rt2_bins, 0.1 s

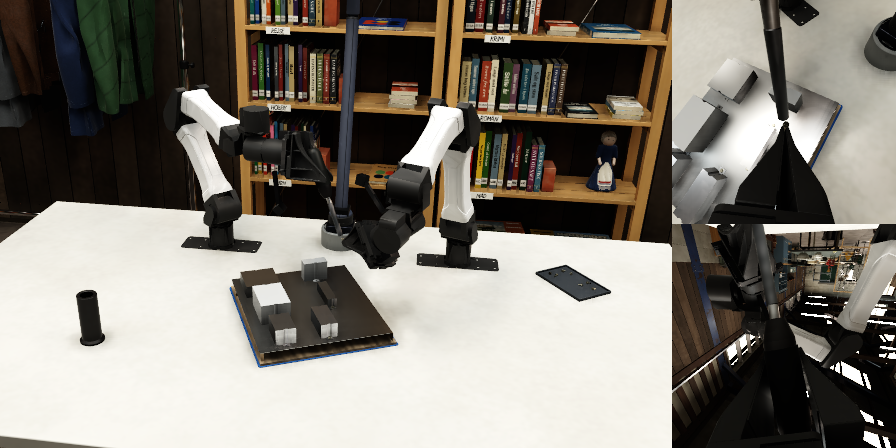R 237 -8 262, 29 96 3, -93 29 -22, 33. L 288 49 140, -30 -65 -70, -70 64 -30, 1. Camera 1689 208 791, -91 -12 -40, -14 99 2

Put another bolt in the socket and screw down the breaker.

0 128 128 128 128 128 128 178 127 127 129 128 129 128 255
